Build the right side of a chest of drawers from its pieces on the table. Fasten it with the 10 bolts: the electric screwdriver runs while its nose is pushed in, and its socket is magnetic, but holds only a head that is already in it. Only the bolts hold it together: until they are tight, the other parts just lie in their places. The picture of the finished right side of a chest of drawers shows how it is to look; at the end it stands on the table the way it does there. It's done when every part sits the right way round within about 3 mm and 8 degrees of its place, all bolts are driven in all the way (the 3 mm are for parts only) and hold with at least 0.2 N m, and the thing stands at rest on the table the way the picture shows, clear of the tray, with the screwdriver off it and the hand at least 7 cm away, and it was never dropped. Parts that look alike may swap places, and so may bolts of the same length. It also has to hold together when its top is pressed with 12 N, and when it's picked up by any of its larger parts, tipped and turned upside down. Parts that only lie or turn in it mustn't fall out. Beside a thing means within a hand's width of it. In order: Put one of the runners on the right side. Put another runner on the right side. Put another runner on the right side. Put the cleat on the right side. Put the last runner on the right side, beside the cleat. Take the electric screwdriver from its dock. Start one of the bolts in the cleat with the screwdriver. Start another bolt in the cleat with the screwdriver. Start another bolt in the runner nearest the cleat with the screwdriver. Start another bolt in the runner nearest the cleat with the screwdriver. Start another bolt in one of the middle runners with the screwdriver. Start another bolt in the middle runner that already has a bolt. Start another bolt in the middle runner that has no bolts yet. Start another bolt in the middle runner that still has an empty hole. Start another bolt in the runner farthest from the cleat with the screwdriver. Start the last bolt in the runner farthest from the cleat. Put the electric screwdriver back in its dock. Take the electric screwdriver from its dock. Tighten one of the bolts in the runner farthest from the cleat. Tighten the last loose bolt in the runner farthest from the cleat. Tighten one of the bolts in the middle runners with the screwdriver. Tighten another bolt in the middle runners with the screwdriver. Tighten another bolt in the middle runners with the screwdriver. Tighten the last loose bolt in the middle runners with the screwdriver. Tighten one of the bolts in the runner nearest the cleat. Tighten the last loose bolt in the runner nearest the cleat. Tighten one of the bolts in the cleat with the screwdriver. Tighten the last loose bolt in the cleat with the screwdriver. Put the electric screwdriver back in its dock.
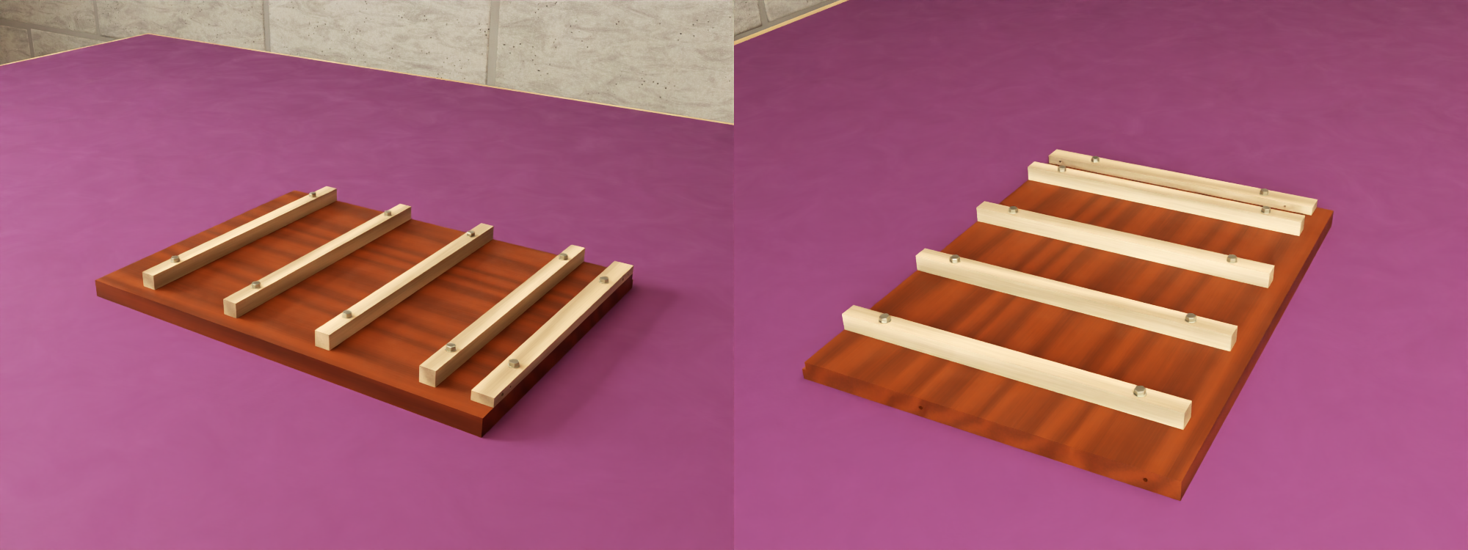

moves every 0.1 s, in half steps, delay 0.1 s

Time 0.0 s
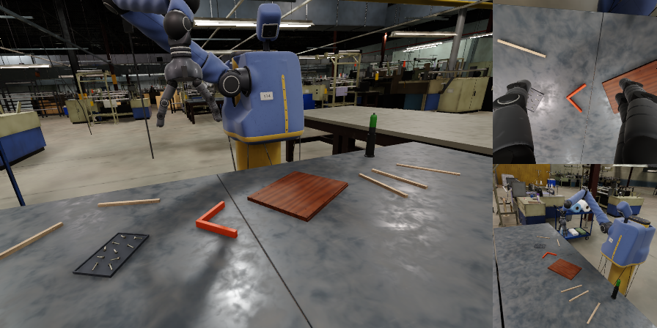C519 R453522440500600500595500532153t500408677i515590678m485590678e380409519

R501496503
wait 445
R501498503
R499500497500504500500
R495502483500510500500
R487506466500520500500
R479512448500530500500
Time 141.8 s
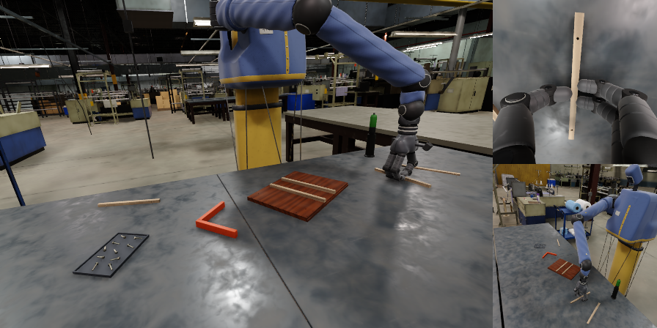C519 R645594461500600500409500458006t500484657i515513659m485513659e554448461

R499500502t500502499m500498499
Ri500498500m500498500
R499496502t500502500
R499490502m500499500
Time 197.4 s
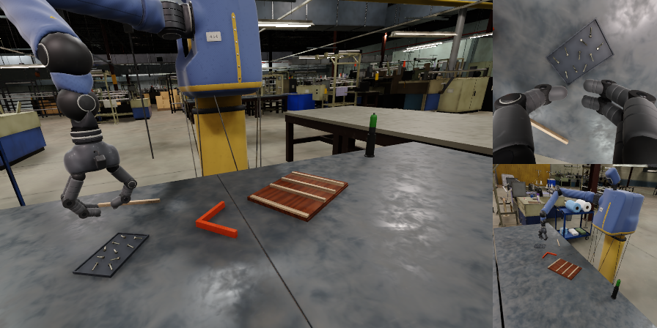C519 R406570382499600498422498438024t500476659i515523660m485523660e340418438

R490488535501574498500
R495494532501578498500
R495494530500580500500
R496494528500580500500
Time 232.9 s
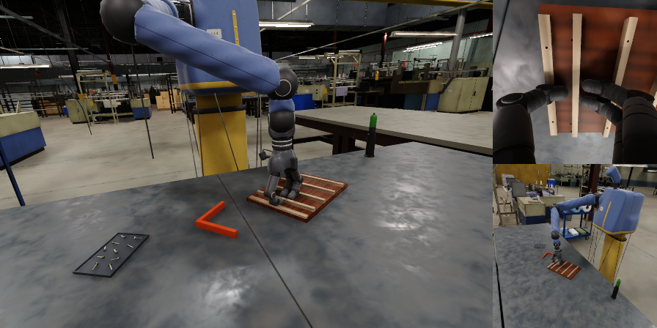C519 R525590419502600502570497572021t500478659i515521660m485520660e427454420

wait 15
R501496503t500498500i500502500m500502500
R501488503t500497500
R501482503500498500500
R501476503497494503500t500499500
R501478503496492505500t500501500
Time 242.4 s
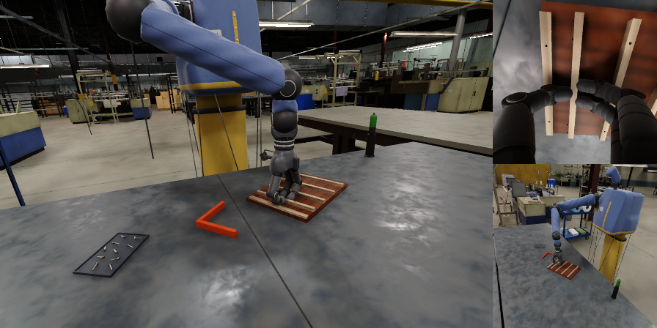C519 R525591420499600500566501575004t500485658i515512660m485511660e431453420

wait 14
Rt500501499
R501498503t500503499i500498500m500498500
R501496503m500498499
R501494503
R501490503t500504498i500497499m500497499
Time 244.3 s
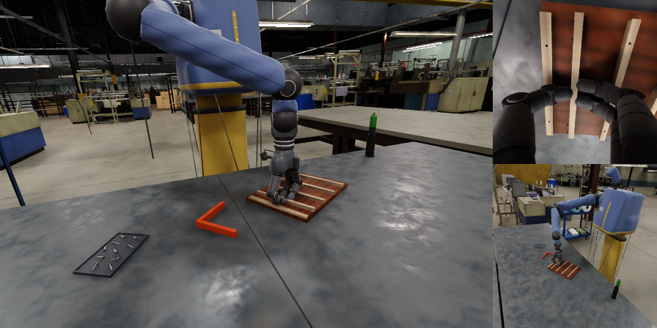C519 R525590420499600500566501575004t500485659i515511660m485511660e431453420

R501482503
R499472502
R500454500
R501448498500502500500
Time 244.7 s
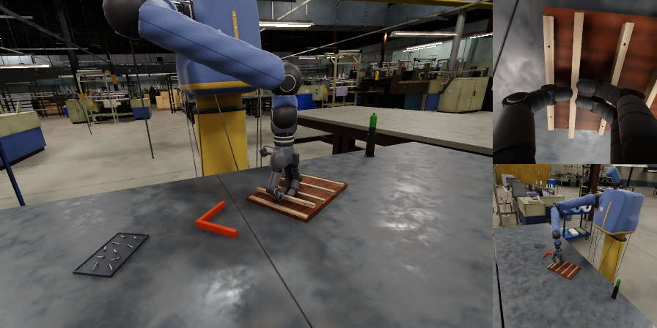C519 R525585419499600500566501575004t500485659i515511660m485511660e429450419

R498470495499502502500
R495502492499502502500
R495524496
R498528499
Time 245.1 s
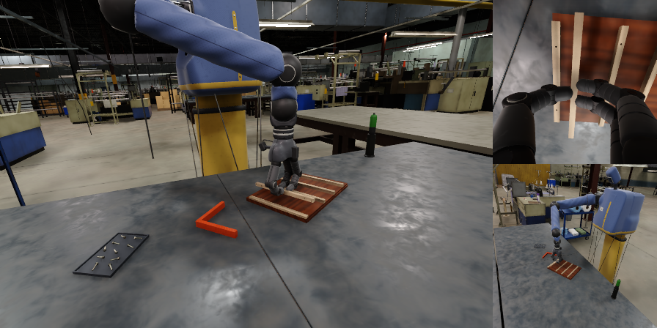C519 R524584418499600500567501574004t500485659i515511660m485511660e429450419

R501522503
R503512503
hold
hold
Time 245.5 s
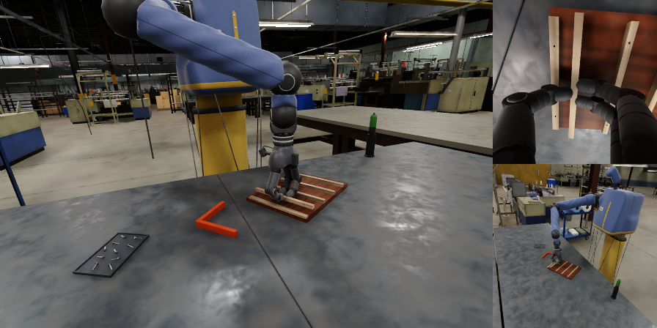C519 R524587418499600500567501574004t500485659i515511660m485511660e429452419

R501498503
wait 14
Rm500498499
hold
hold
Rt500504497
R499498502
R499502502
R499506502
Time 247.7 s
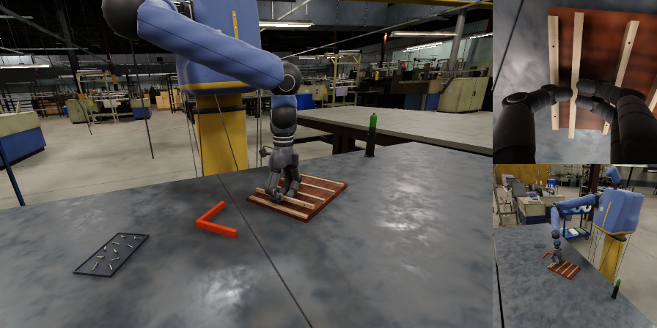C519 R524587418499600500567501574004t500485659i515511660m485511660e429452419

R501508503500502500500
R501508504
R501506504e502502501
R499502502
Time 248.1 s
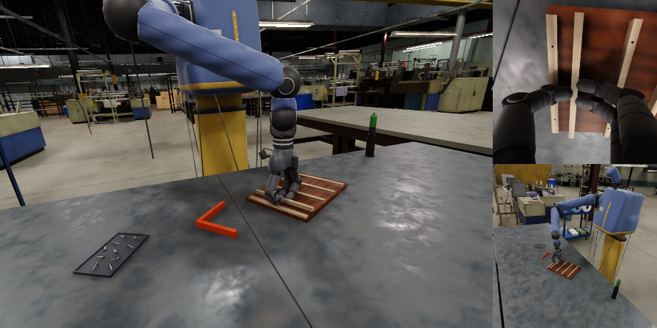C519 R524590418499600500568501574004t500485658i515511660m485511660e429453420

R500500500
R501502503
R501502503
hold
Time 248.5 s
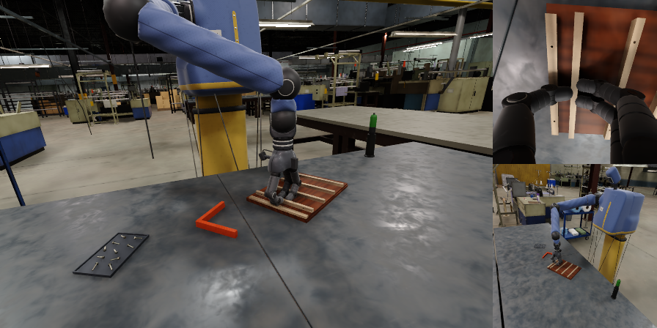C519 R524590418499600500568501574004t500485658i515511660m485511660e430453420

Rt500503499m500497498
hold
R499498502
Rm500497499
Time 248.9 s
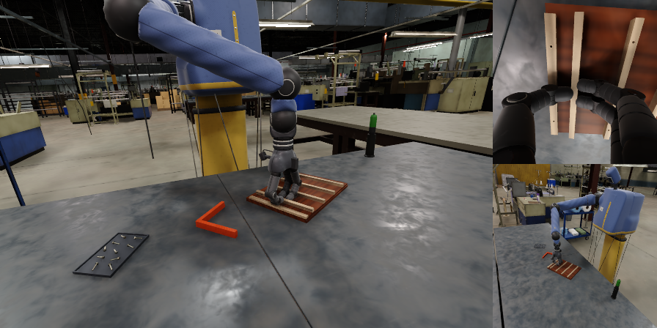C519 R524590418499600500568501574002t500486657i515511660m485511659e430453420

hold
hold
hold
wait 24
R500496500498500499500
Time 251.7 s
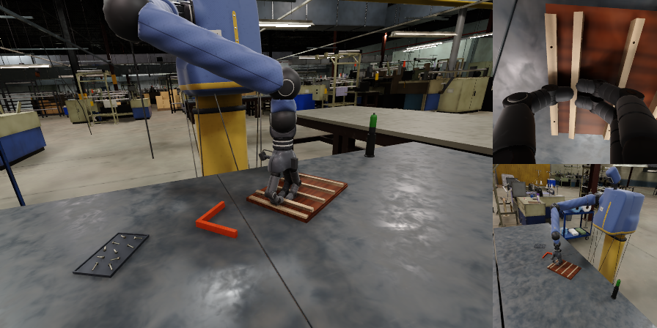C519 R524590418499600500568501574001t500487658i515510660m485510660e430453420

R501494498496502501500
R501494498t500502499
hold
hold
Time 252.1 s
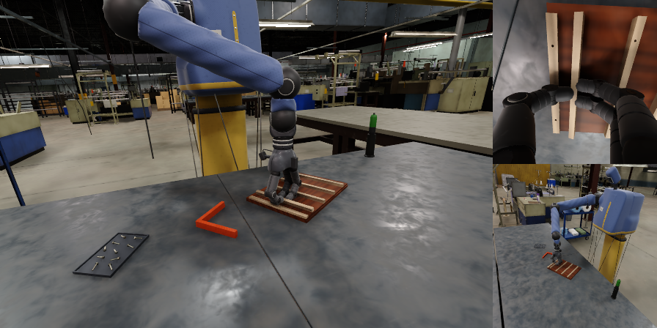C519 R524590417499600498568502573001t500487658i515510660m485510660e430453420

hold
hold
hold
hold
Rm500497499
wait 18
R501498503500498500500
R501498503500496500500
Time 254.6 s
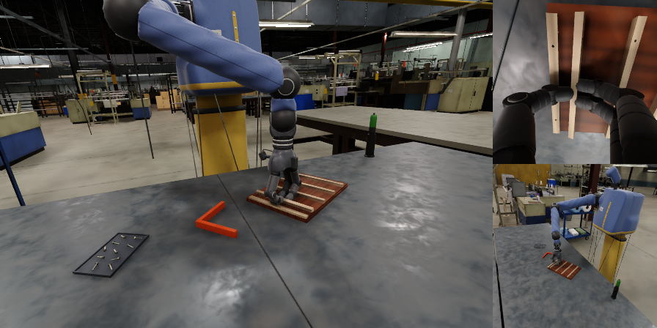C519 R524590417499600498568502573001t500487658i515510660m485510660e430453420

R501502503
R501504503
hold
R501502503i500497499
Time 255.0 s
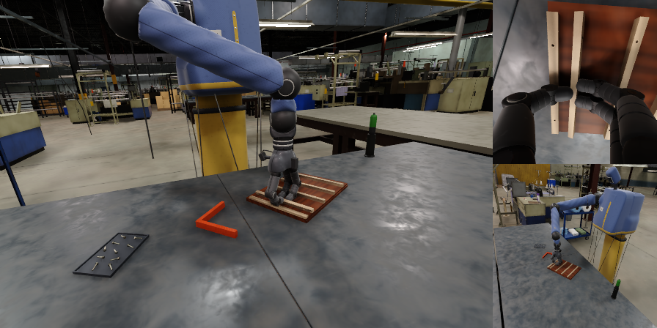C519 R524590417499600498567502574002t500486658i515510660m485510660e430453420

hold
hold
hold
hold
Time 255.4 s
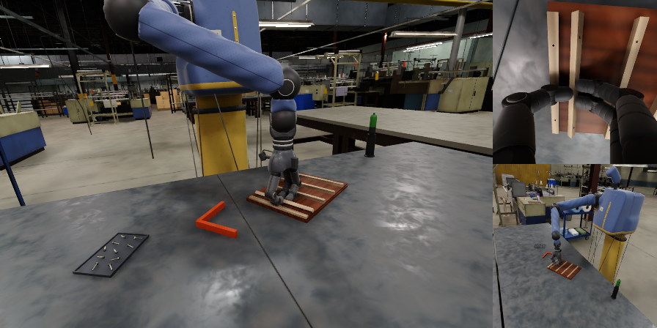C519 R524590417499600498567502574001t500486657i515509659m485509659e430453420

hold
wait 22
Rt500503500
hold
Rt500501500i500499500m500499500
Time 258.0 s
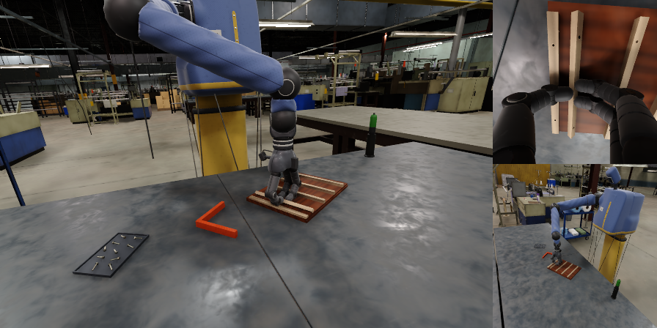C519 R524590417499600498567502574001t500486658i515509659m485509659e430453420

Rt500499500i500500499m500500499
Rt500498500i500502500m500502500
Rt500497500i500503500m500503500
Rt500495501i500505501m500505501
Rt500490501i500512501m500512501
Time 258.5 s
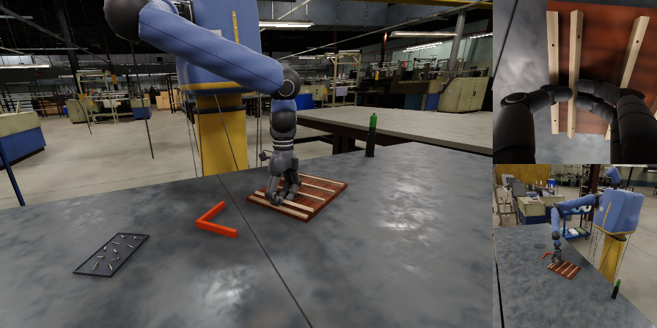C519 R524590417499600498567502574004t500484657i515510659m485511659e430453420

Rt500493501
Rt500495502
Rt500499501m500502500
Rt500499501
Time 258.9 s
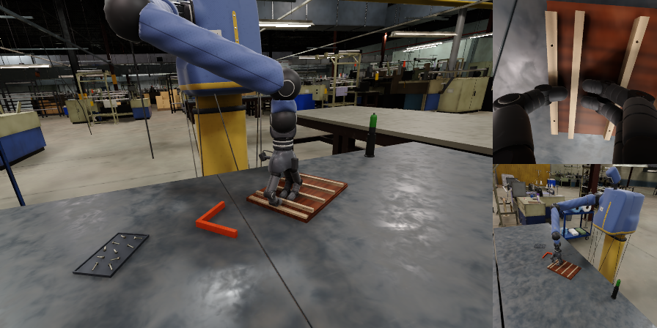C519 R524590417498600498567503574023t500476658i515522660m485522660e430453420

Rt500500501
R501498503
R501496503
R502494501
hold
